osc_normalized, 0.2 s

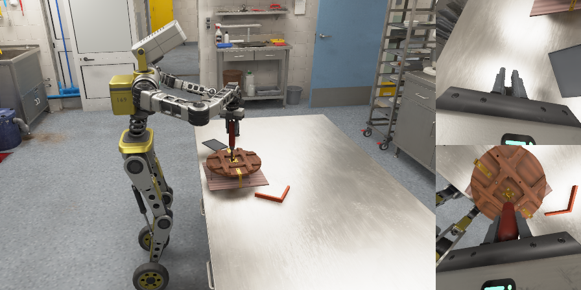R 455 -174 246, 0 0 -100, 87 -49 0, 31. L 527 291 139, 54 -54 -64, -82 -18 -54, 14. Base. Camera 214 -1779 926, 10 90 -42, 99 -11 -1

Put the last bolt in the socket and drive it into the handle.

[0.000, 0.000, 0.000, 0.000, 0.000, 0.000, 1.00, 0.000, 0.000, 0.000, 0.000, 0.000, 0.000, 0.74, 0.000, 0.000, 0.000]
